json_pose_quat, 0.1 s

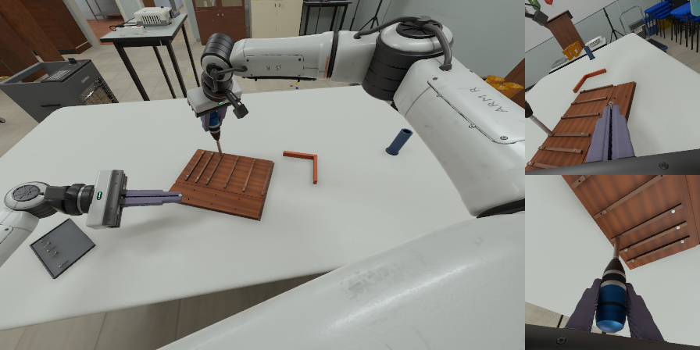R 665 -40 158, 51 16 -85, -31 95 0, 37. L 457 101 97, -8 -94 -33, -93 19 -30, 2. Base. Head -20 50. Camera 142 -26 491, 60 -22 -77, -34 -94 0
{"right": {"position": [0.665, -0.040, 0.158], "rotation": [0.274, -0.151, 0.949, 0.042], "gripper": 0.037}, "left": {"position": [0.457, 0.101, 0.097], "rotation": [0.357, 0.447, -0.683, 0.454], "gripper": 0.002}, "base": [0.000, 0.000, 0.000], "head": [-0.348, 0.874]}

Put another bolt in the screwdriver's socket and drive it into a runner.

{"right": {"position": [0.665, -0.040, 0.153], "rotation": [0.274, -0.150, 0.949, 0.043], "gripper": 0.027}, "left": {"position": [0.458, 0.081, 0.100], "rotation": [0.410, 0.476, -0.631, 0.456], "gripper": 0.000}}
